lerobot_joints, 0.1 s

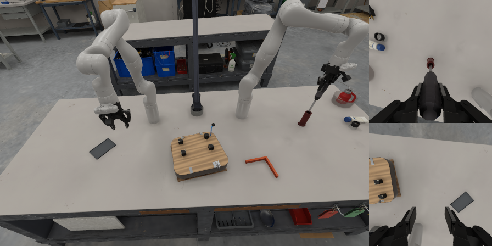R joints -32 12 -27 89 6 80 10, 441 -401 336, 0 0 -100, 9 -100 0, 56. L joints -46 15 36 91 -10 76 66, 183 721 308, 2 1 -100, 29 -96 0, 30. Camera 1043 -77 929, -71 -2 -71, 2 100 -5
{"right_j1.pos": -31.8, "right_j2.pos": 12.4, "right_j3.pos": -26.7, "right_j4.pos": 88.7, "right_j5.pos": 5.7, "right_j6.pos": 80.1, "right_j7.pos": 9.7, "right_grip.pos": 65, "left_j1.pos": -46.1, "left_j2.pos": 15.3, "left_j3.pos": 35.8, "left_j4.pos": 91.1, "left_j5.pos": -10.3, "left_j6.pos": 76.0, "left_j7.pos": 66.5, "left_grip.pos": 36}

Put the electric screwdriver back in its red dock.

{"right_j1.pos": -31.8, "right_j2.pos": 12.4, "right_j3.pos": -26.7, "right_j4.pos": 88.7, "right_j5.pos": 5.7, "right_j6.pos": 80.1, "right_j7.pos": 9.7, "right_grip.pos": 65, "left_j1.pos": -46.0, "left_j2.pos": 15.9, "left_j3.pos": 35.4, "left_j4.pos": 94.7, "left_j5.pos": -10.6, "left_j6.pos": 71.5, "left_j7.pos": 66.9, "left_grip.pos": 23}
